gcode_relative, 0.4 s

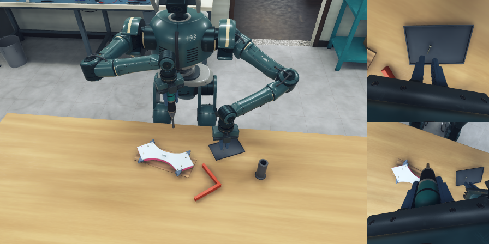R 332 -9 262, -1 0 -100, -48 88 0, 36. L 388 231 51, -1 0 -100, -20 98 1, 16. Base. Camera 1281 192 1123, -69 -11 -72, -12 99 -4

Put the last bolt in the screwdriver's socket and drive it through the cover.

T1 G91 G1 X0.0 Y0.0 Z0.0 A0.0 B0.0 C0.0 S26.0
T2 G91 G1 X0.3 Y1.1 Z0.9 A0.1 B0.0 C-2.8 S12.6
